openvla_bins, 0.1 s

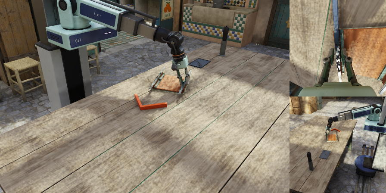R 212 -80 1273, 26 88 41, -89 6 44, 21. Base. Camera 610, 0 -87 -50

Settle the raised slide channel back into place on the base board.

128 128 128 128 128 128 0 128 128 128
